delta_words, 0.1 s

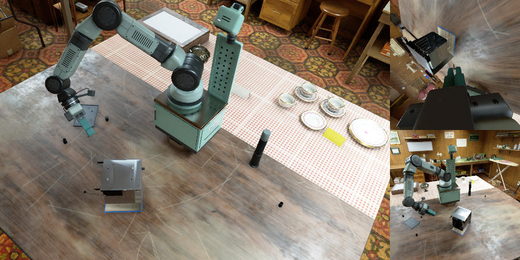R -320 1009 847, 55 70 -46, -28 68 68, 6. Camera 1198, 8 75 66, 99 -10 0

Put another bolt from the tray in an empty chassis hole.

R right 20 up 15 near 43 tipaway 6 cw 7 tipright 15 close 6
